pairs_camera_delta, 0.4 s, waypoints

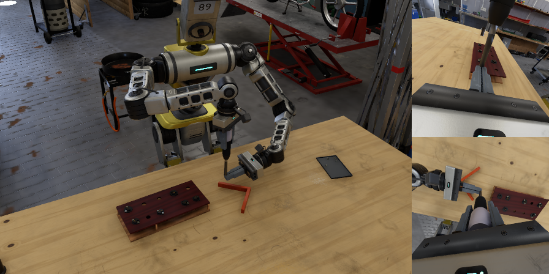R 73 20 1352, 2 84 54, -57 45 -69, 34. L 82 145 1441, -89 39 -24, -43 -51 75, 1. Base. Camera 1794, 0 -84 -55

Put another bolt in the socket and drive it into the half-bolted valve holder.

R: position x=-2 y=-2 z=+2 rotation rx=-0.4 ry=+0.1 rz=+0.0 grip=-34 | L: position x=-2 y=-1 z=+1 rotation rx=-0.5 ry=-0.2 rz=+0.2 grip=-1
